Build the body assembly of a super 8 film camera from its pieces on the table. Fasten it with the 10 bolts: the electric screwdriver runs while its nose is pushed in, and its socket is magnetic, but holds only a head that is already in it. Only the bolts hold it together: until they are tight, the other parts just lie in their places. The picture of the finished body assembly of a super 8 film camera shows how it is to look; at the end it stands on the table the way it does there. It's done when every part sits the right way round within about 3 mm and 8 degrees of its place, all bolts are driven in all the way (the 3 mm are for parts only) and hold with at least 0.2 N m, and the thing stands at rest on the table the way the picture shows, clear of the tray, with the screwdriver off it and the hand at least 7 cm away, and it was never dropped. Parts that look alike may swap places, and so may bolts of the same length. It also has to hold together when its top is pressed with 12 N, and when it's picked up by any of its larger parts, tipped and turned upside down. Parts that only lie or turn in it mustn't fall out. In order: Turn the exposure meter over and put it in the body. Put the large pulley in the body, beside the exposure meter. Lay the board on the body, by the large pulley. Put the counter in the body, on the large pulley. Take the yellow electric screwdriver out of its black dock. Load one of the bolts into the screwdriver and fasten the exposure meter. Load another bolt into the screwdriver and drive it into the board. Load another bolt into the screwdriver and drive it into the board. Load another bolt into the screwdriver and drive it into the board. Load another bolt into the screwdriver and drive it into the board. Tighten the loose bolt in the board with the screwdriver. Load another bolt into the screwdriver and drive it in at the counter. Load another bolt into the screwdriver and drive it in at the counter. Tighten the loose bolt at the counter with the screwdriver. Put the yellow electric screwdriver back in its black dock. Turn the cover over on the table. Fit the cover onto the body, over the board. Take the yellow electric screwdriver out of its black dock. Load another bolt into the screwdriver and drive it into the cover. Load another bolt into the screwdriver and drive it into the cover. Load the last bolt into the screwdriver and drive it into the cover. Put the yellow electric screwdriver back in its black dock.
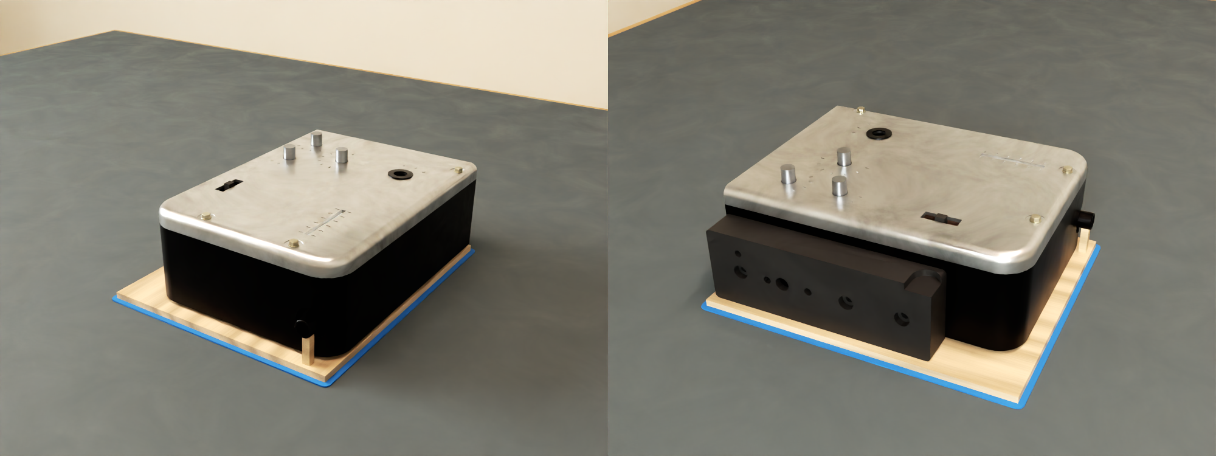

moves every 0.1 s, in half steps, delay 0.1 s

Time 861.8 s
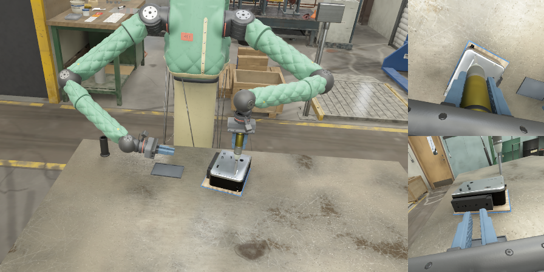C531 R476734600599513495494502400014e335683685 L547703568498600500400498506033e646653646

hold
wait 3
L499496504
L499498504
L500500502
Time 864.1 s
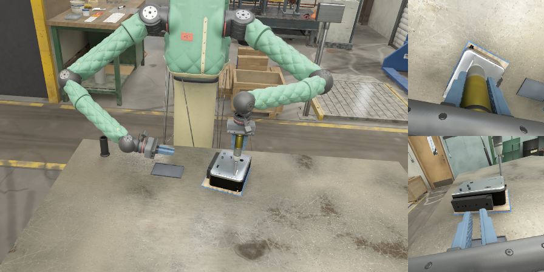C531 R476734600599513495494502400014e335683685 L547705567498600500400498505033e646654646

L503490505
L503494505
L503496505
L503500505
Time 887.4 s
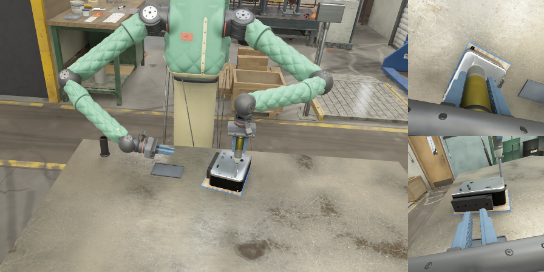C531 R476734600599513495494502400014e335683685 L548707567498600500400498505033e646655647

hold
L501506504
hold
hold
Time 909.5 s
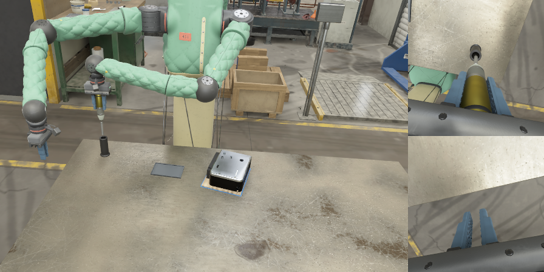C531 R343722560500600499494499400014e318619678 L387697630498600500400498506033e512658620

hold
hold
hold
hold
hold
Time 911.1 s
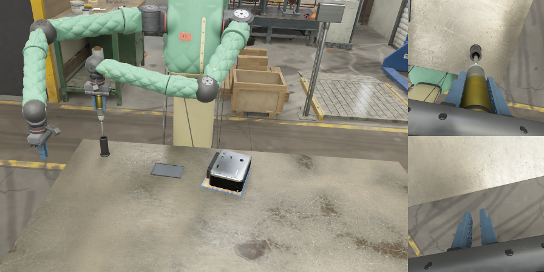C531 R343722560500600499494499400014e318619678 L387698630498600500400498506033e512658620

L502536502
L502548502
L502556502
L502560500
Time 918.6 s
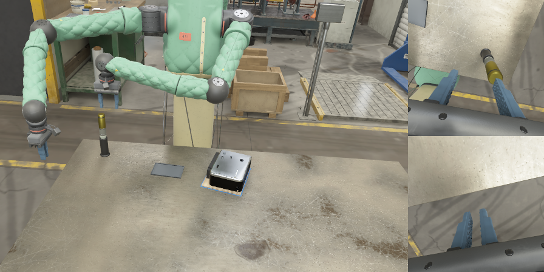C531 R343722560500600499494499400014e318619678 L401693626498600500400498505060e523657616

L601476468
L600478472
L604476473e591490491
L606478475
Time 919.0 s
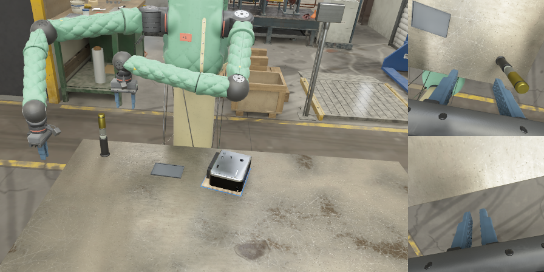C531 R343722560500600499494499400014e318620678 L422688620498600500400498505060e544651610

L608478471
L606480471
L604480471
L602482472e592488507
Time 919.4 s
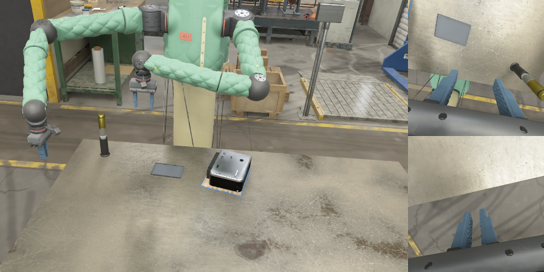C531 R343722560500600499494499400014e318619678 L444684613498600500400498505060e566648609

L598486474
L598490472
L597492476
L603490479
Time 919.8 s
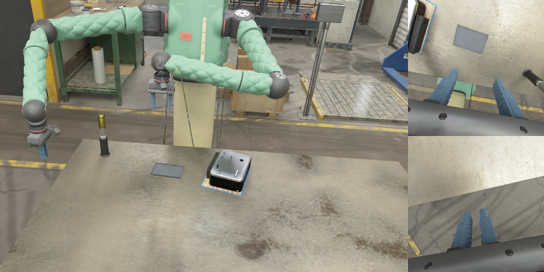C531 R343722560500600499494499400014e318619678 L465682607498600500400498505060e587646612

L607488479
L607490477e590488529
L605492477
L604492475
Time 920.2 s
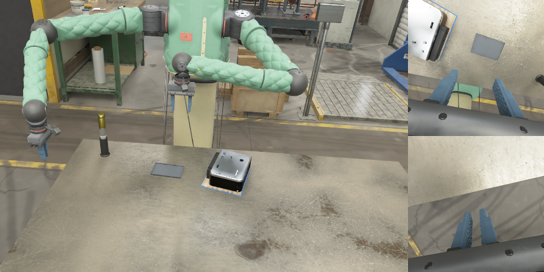C531 R343722560500600499494499400014e318620678 L487681602498600500400498505060e608644618

L604494475
L604496475
L604498473e574488545
L604498471
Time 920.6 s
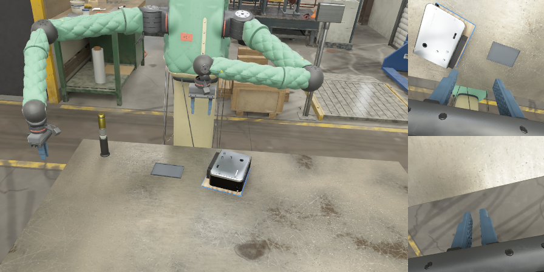C531 R343722560500600499494499400014e318620678 L509680596498600500400498505060e627642628

L606502471
L608506473
L604504475
L604502471e553488547
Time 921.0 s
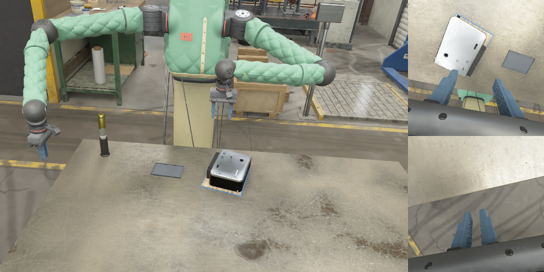C531 R343722560500600499494499400014e318620678 L531681590498600501400498505060e644640640

L596502471
L579504479
L561504484
L542498489
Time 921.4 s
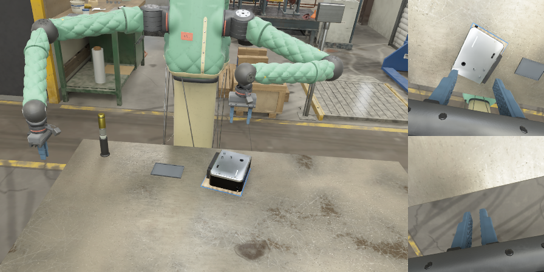C531 R343722560500600499494499400014e318620678 L549682584498600501400498505060e655637650

L523496496
hold
L504498503
hold
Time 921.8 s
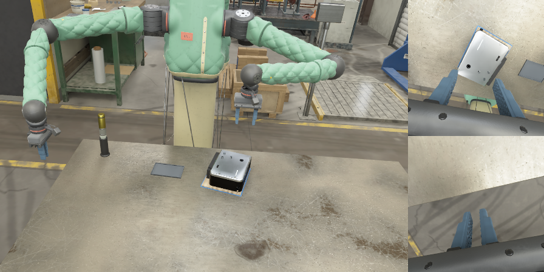C531 R343722560500600499494499400014e318620678 L553682583498600501400498505060e658637653

hold
hold
hold
hold
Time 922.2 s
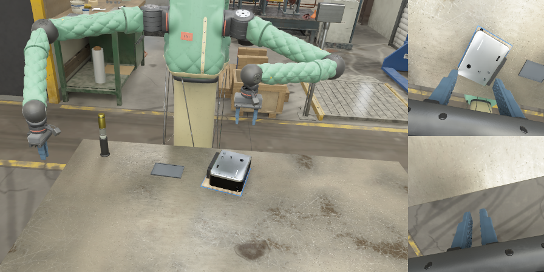C531 R343722560500600499494499400014e318620678 L554682583498600501400498505060e658637654

hold
hold
hold
hold
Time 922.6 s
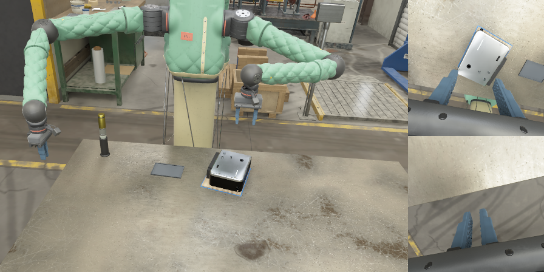C531 R343722560500600499494499400014e318620678 L554682583498600501400498505060e658637654

done
